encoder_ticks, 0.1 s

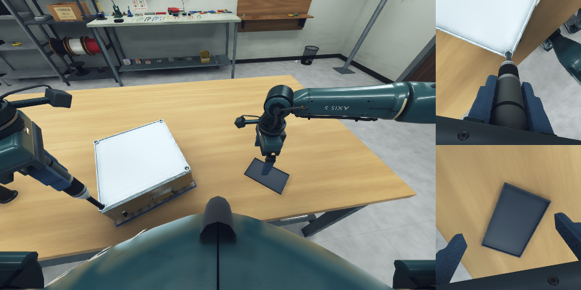R joints 95 38 -106 107 -90 77 -22, 431 -145 117, 0 -1 -100, 100 0 0, 110. L joints 103 86 -80 139 -71 105 7, 266 308 264, -1 1 -100, -76 -65 0, 29. Torso joints 365. Base. Head 0 48. Camera 108 0 532, 67 0 -74, 0 -100 0
3127,2485,841,3267,1020,2920,1798,110,3218,3021,1139,3634,1235,3241,2123,29,365,0,0,2048,2048,2593

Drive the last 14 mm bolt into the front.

3127,2484,841,3266,1021,2921,1798,110,3214,3025,1135,3638,1227,3234,2121,15,365,0,0,2048,2048,2592
